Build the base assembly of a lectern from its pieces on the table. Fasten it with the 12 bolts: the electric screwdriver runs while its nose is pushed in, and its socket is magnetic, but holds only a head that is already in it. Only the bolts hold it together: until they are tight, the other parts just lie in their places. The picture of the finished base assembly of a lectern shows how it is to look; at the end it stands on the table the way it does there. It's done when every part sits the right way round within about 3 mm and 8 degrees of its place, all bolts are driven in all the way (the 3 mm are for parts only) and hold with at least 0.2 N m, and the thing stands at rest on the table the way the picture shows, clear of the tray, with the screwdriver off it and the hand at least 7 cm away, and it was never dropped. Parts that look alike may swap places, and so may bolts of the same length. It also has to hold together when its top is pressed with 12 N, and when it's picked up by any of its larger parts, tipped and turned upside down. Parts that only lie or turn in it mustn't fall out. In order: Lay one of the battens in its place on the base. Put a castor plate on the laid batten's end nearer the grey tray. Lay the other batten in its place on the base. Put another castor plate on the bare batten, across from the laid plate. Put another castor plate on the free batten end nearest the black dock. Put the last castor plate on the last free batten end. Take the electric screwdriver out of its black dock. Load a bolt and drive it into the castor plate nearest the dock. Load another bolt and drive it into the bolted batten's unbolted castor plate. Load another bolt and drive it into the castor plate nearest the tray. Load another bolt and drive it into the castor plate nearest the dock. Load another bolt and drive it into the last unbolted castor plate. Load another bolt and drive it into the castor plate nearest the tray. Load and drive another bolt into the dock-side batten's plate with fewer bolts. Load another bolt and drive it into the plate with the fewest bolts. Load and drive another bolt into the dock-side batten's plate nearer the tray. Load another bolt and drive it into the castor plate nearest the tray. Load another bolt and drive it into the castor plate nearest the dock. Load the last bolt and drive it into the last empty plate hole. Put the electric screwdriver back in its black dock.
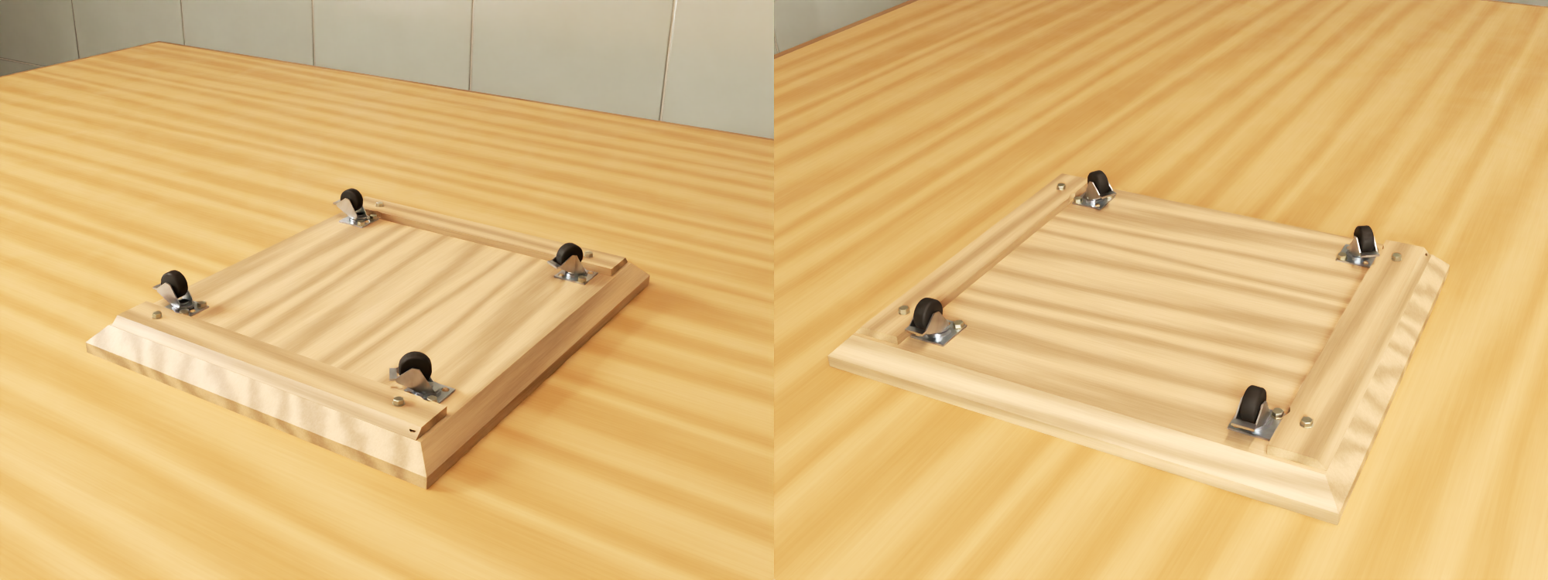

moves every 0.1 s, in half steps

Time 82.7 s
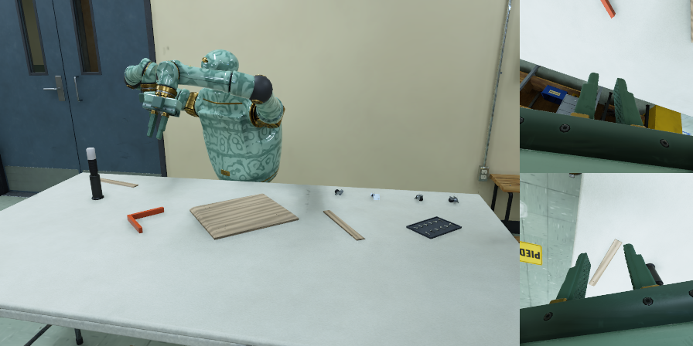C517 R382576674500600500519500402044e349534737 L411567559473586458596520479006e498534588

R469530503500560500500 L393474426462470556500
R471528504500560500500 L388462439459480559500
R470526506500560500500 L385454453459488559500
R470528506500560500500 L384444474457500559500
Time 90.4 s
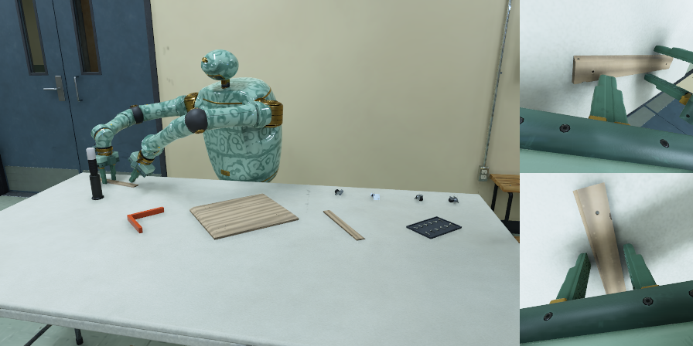C517 R325644680501600501544499590044e343578750 L354640670442578522431438539000e440565621

hold
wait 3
L502502501
R499500502 L502506501
L499508502
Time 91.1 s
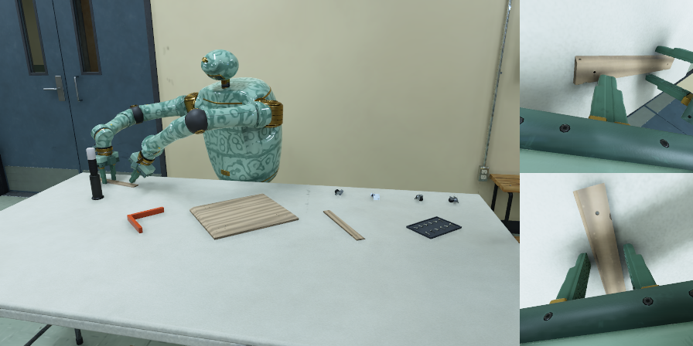C517 R325644681501600501544499590044e343578750 L354641670442578522431438539000e440566621

L499508502
L501506503
hold
L503504503
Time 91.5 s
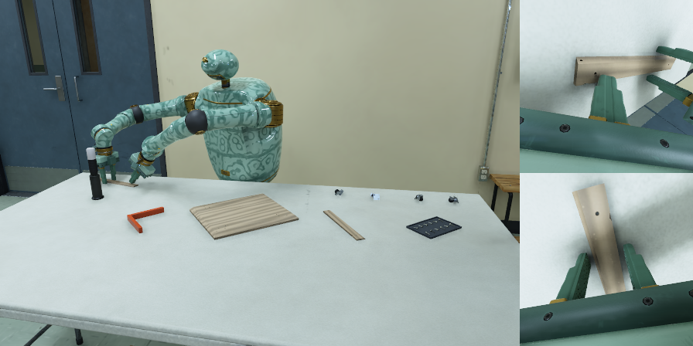C517 R325644681501600501544499590044e343578750 L354641670442578522432438539000e440566622

hold
hold
R500500500500500500495
L505506504
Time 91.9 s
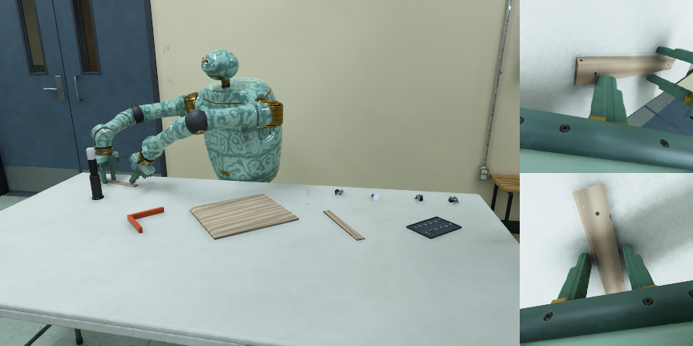C517 R325644681501600501544499590039e343578750 L354641670441578522432438539000e439566622

R502500501500500500495
R502500501500500500495
hold
R500500500500500500495
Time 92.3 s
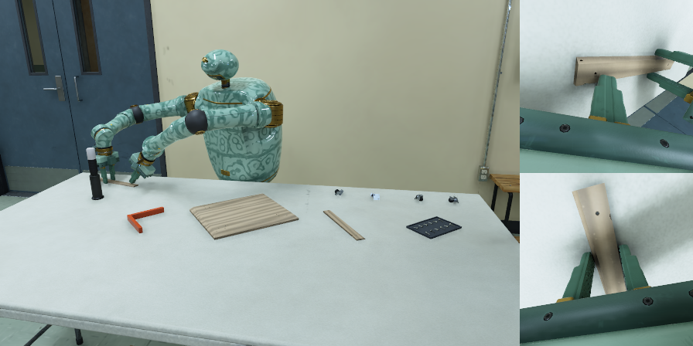C517 R325644681501600501544499590031e343578750 L354641670441578522432438539000e440566622

hold
R500500500500500500495
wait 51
R502498501 L503498503
L503486503
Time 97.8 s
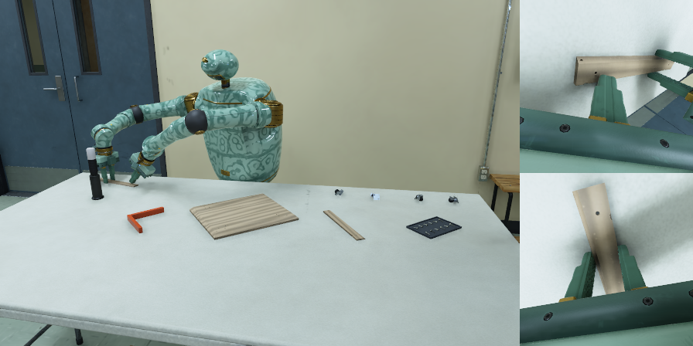C517 R325644681501600501544499590030e343578750 L354641671442578522432438539000e440566622

R502490501 L502464501
R502478501 L501444498
R502456501 L499426497
R502436501 L501416498
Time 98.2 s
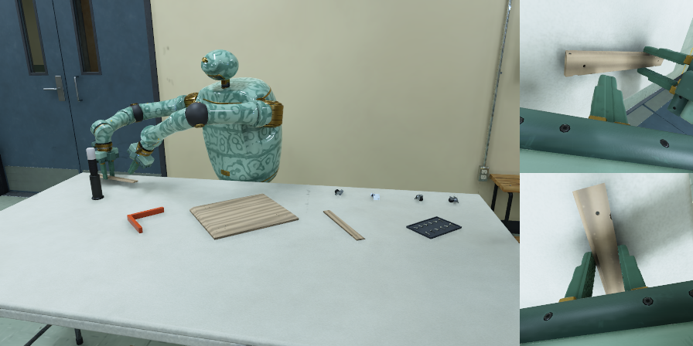C517 R325637681500600501544499590030e343576750 L353628670442578522431438539000e441559620

R500416500 L501418496e511446493
R498404499 L502430501
R497394501 L500448500
R497388501 L502468501
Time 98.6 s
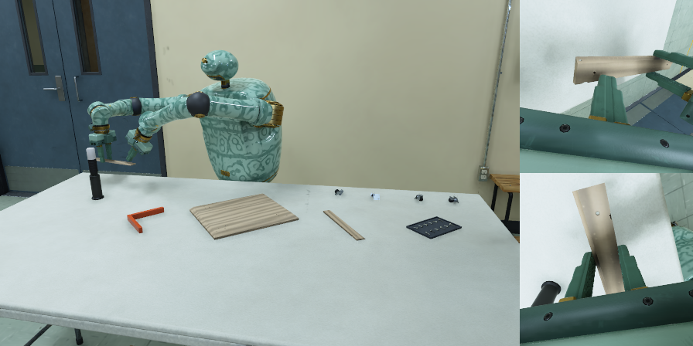C517 R325616681500600500544500590030e342568751 L354615670442578522431438539000e443550619

R500386500 L502484501
R504388500
R504390500
R502392501
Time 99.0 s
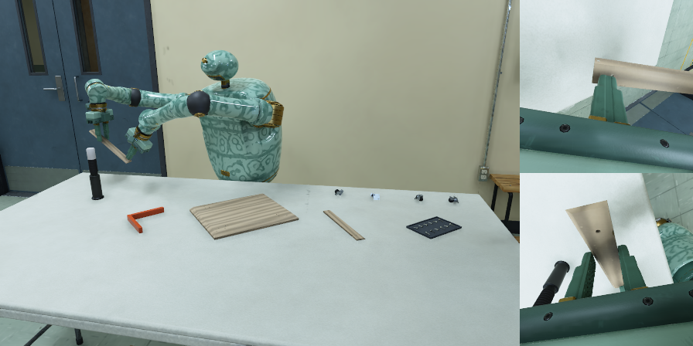C517 R325593681500600501544499590030e343557749 L354613670442578522431438539000e443549619

R502408501
R502426501
R502452501
R500474500
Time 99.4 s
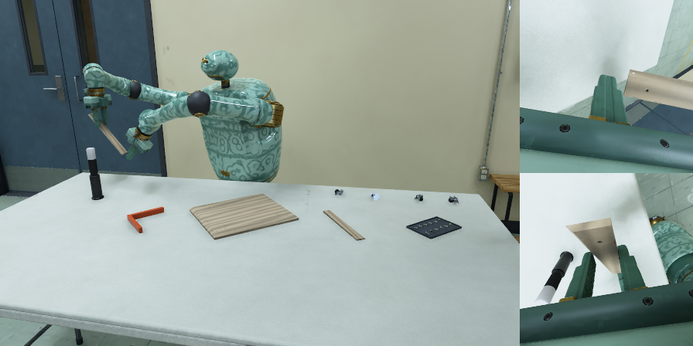C517 R325579681500600501544499590030e344548746 L354614670442578522431438539000e443549619

R500488500
R500496500500500500505
hold
hold
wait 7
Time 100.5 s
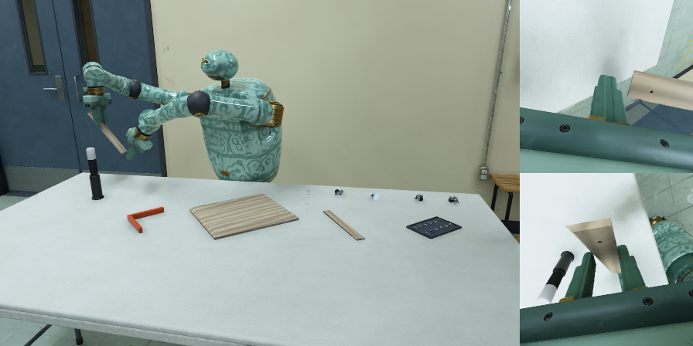C517 R325578681500600501544499590030e344547746 L354614670442578522431438539000e443549619

R502498501 B498504506
B494513520
B489524537
B485533551
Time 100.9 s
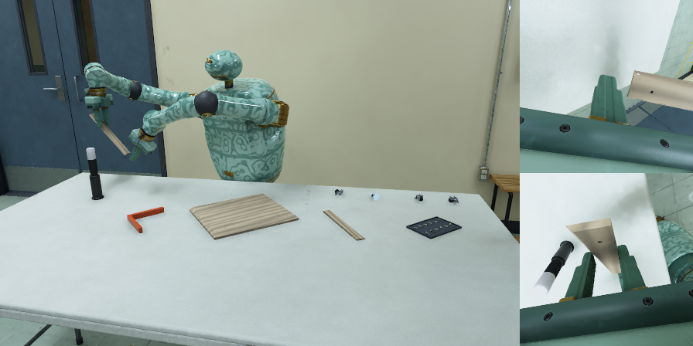C517 R333579670501600501539499592030e349547736 L362614661441579518429439535000e455549615

B482538559
B482539559
B484534552
B488525539
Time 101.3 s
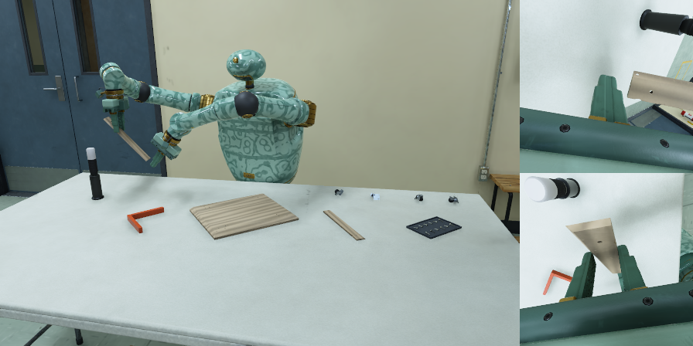C517 R361578640500600501523499597030e365547708 L391613636438578509425438522000e489549607

B494514521
B498509512
B498515521
L503498499 B496527538
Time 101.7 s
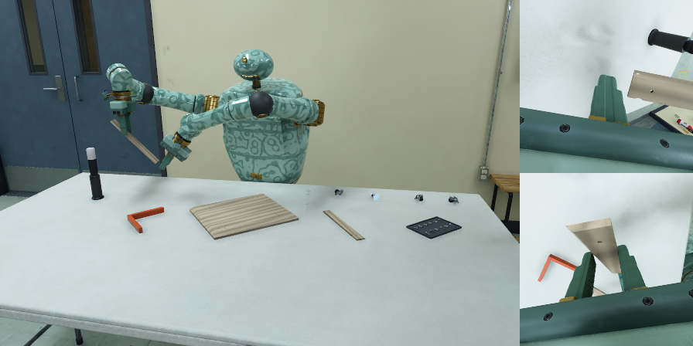C517 R370579631501600501517499599030e372547698 L401614629439579504423439518000e502549605

B494537552
B493542560
B492541559
B493536552
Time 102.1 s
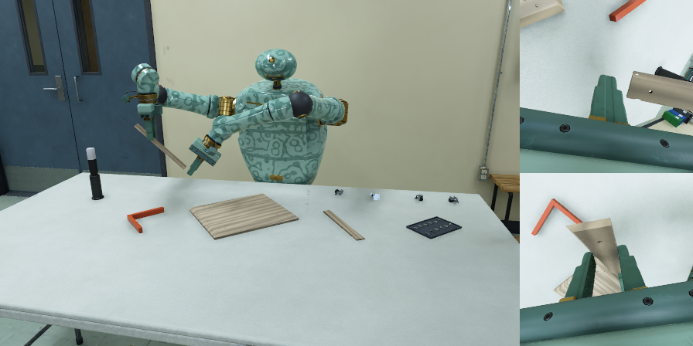C517 R404578604500600501500499600030e393547671 L434614607438578494421438505000e537549600

B496527539
B498515521
B500510513
B502516522
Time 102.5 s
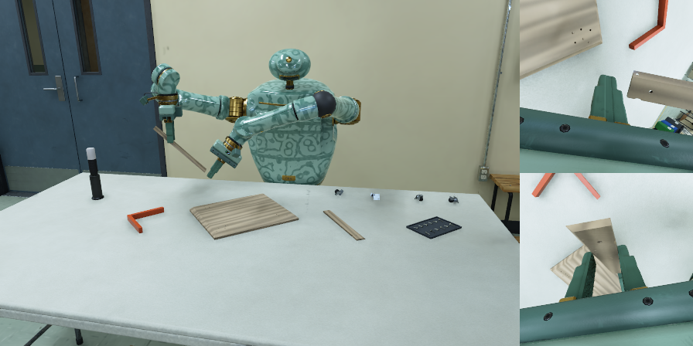C517 R420578593499600501492499600030e404547659 L450613599439578490421438499000e554549600

B503528538
B503538553
B504542560
B504541559
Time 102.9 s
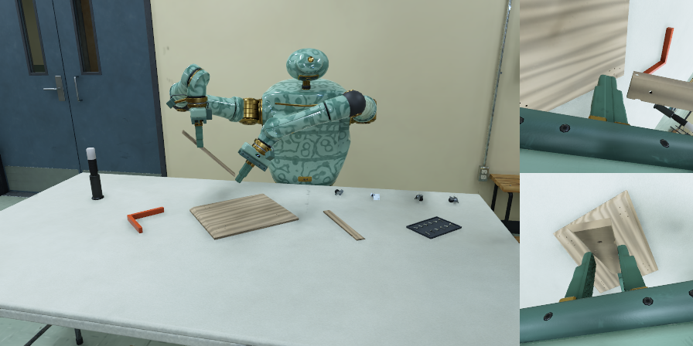C517 R453578573500600501478499597030e427547636 L482614583441578481422438487000e583549600

B503535550
B502525536
B501513517
hold
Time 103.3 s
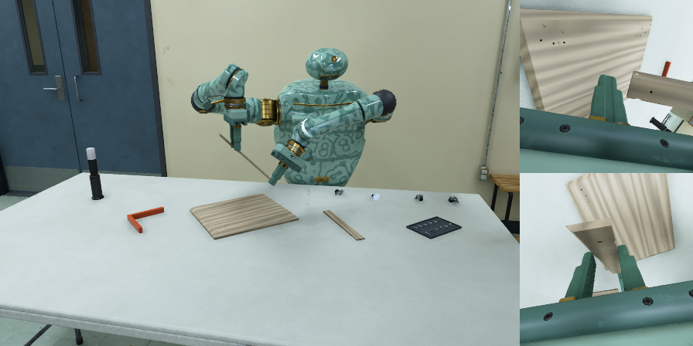C517 R480578562499600501467499594030e446547622 L507613575443578474425438479000e605549602

hold
hold
hold
hold
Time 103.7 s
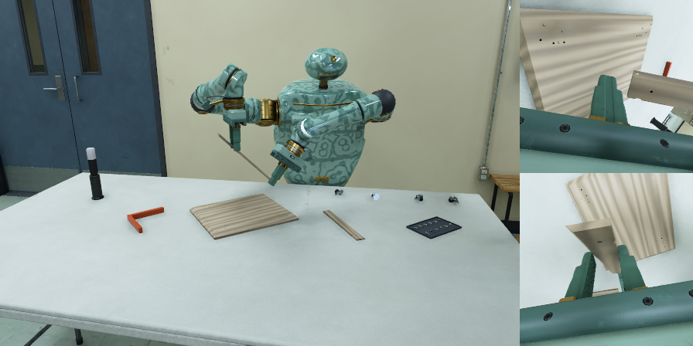C517 R479578562500600501467499595030e446547622 L507614575443578474424438479000e606549602

hold
hold
hold
hold
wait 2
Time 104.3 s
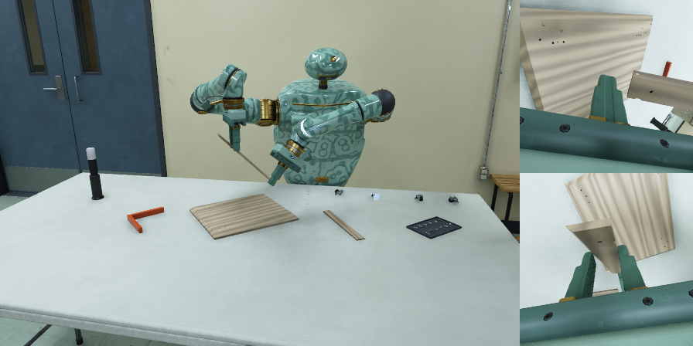C517 R478578562500600501467499595030e446547622 L506614575443578474424438479000e605549602

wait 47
R503502503500496500500 L504494501
R508510507500488500500 L508484503501500498500
R519524513500476500500 L514468503501500496500
R528536521499462502500 L520452503502500494500
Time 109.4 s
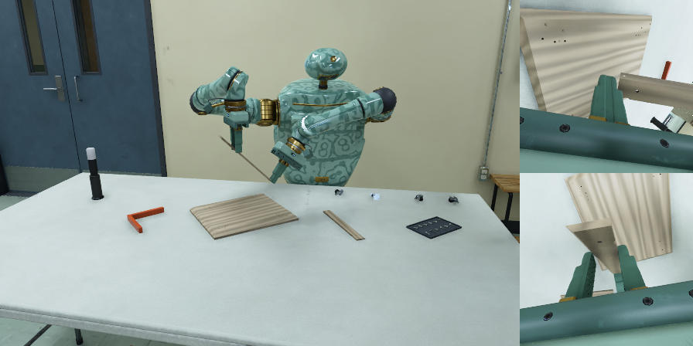C517 R480580563499600501462499592030e445548622 L507611575444579475424439479000e607547602

R540552530499446502500 L527432502502500494500
R553572535502432501500 L532412499503500492500
R557578536502424501500 L542410503504500489500
R498496499500504500500 L499502502500500500500
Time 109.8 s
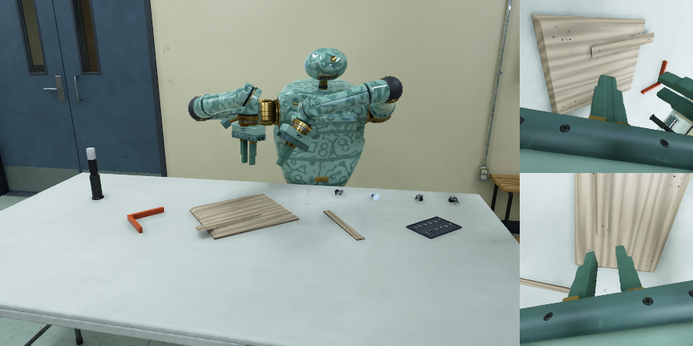C517 R490595570497600500422498562025e443555622 L515594575450583477420445477000e612537605

hold
hold
hold
hold
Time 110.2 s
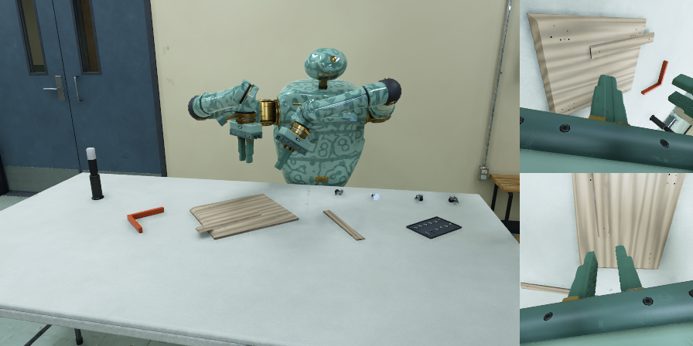C517 R487590568498600500433498574025e444553622 L512599575448582476421443477000e611540604

L500500500
hold
hold
hold
hold
